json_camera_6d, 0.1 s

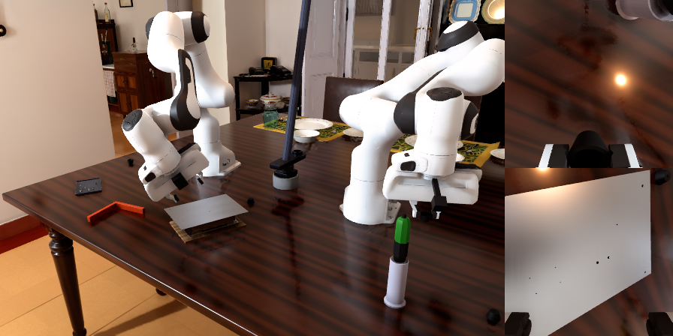R -195 64 1265, 44 69 57, 82 -58 6, 80. L 406 104 974, 1 94 35, -98 -5 17, 27. Camera 632, -2 -94 -35
{"right": {"position": [-0.195, 0.064, 1.265], "rotation": [-0.371, -0.436, 0.820, 0.816, -0.575, 0.063], "gripper": 0.080}, "left": {"position": [0.406, 0.104, 0.974], "rotation": [-0.181, 0.345, -0.921, -0.983, -0.053, 0.173], "gripper": 0.027}}

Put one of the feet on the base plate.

{"right": {"position": [-0.196, 0.064, 1.266], "rotation": [-0.370, -0.435, 0.821, 0.815, -0.575, 0.063], "gripper": 0.080}, "left": {"position": [0.406, 0.104, 0.974], "rotation": [-0.180, 0.348, -0.920, -0.984, -0.053, 0.173], "gripper": 0.024}}
